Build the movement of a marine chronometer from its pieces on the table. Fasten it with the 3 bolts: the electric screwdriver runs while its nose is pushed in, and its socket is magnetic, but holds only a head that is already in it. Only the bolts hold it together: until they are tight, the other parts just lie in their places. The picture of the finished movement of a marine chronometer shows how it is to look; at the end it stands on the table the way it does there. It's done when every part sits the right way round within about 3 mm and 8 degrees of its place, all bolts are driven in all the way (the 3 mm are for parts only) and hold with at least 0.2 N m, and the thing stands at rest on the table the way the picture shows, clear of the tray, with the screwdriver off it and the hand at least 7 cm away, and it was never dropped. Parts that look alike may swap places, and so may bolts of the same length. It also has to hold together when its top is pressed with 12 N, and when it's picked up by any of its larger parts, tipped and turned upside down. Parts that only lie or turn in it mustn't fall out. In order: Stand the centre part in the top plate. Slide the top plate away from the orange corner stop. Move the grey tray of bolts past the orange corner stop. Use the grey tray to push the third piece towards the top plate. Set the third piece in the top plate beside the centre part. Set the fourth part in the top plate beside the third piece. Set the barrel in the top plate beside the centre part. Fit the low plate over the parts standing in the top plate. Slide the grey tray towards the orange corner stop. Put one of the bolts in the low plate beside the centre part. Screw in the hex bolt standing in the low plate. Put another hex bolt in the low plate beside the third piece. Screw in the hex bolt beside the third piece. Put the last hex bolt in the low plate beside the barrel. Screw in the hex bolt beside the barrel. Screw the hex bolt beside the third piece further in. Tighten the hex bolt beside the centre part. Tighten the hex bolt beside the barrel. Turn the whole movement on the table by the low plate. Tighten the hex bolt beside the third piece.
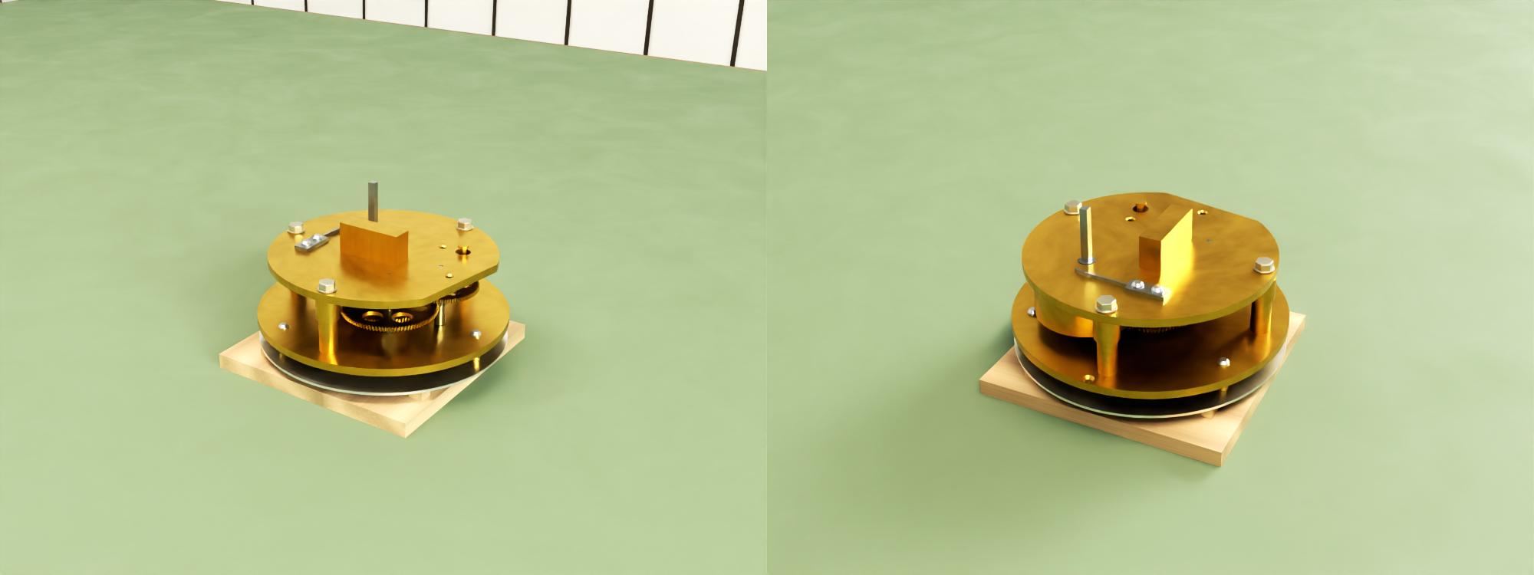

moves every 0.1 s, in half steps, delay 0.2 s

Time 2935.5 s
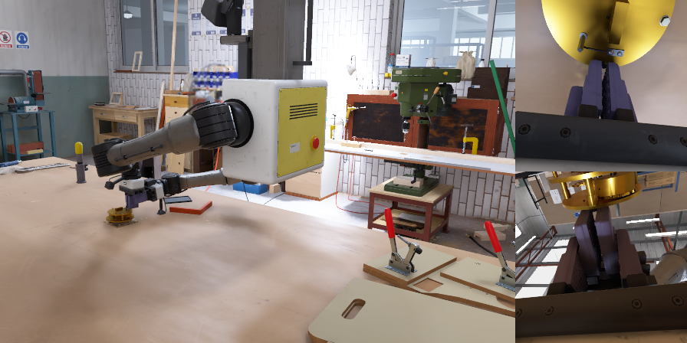C513 R382621659429511430571508430031e496597688 L384629660498600502430497571004e392566578

hold
hold
hold
hold
hold
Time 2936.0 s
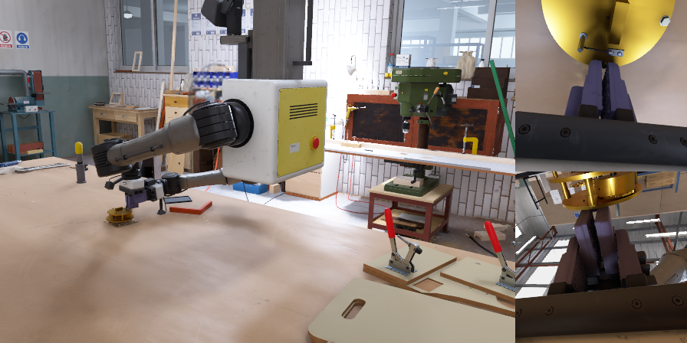C513 R382621658429511430570508430031e496597688 L384629660498600502430497571004e392566578

hold
hold
hold
hold
hold
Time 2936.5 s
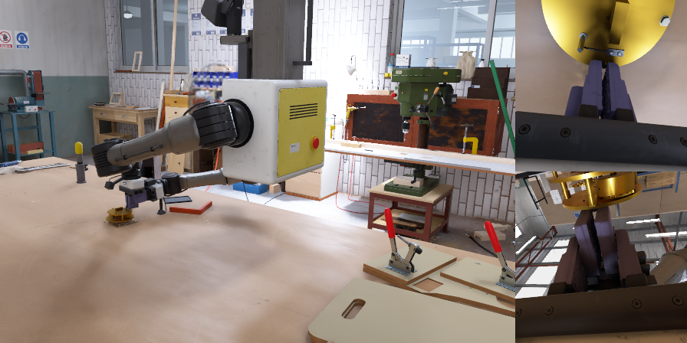C513 R382621659429511430570508429031e496597688 L384629660498600502430497571004e392566578

hold
hold
hold
hold
hold
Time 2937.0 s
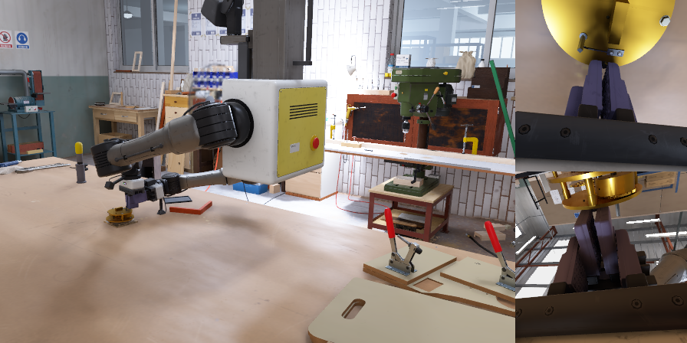C513 R382621659429511430570508429031e496597688 L384629660498600502430497571004e392566578

hold
hold
hold
hold
hold
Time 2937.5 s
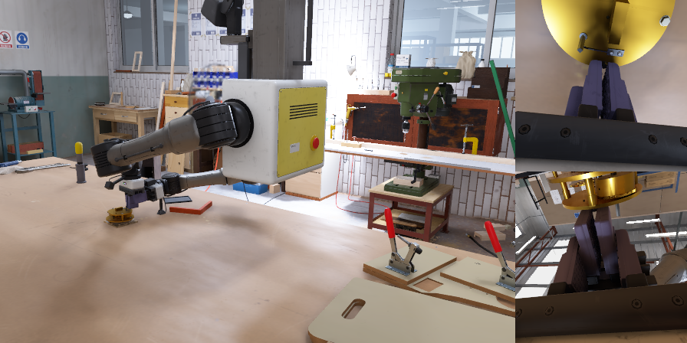C513 R382621659429511430570508429031e496597688 L384629660498600502430497571004e392566578

hold
hold
hold
hold
hold
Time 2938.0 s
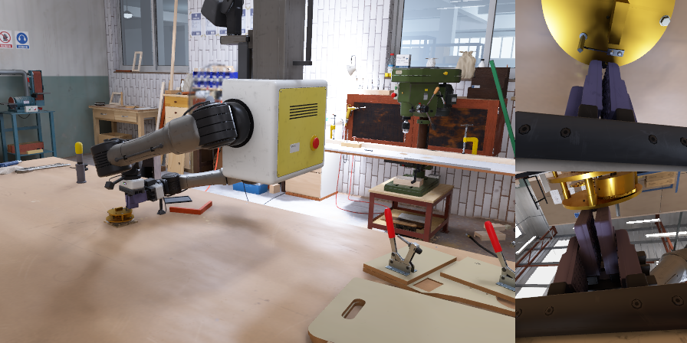C513 R382621659429511430570508429031e496597688 L384629660498600502430497571004e392566578

hold
hold
hold
hold
hold
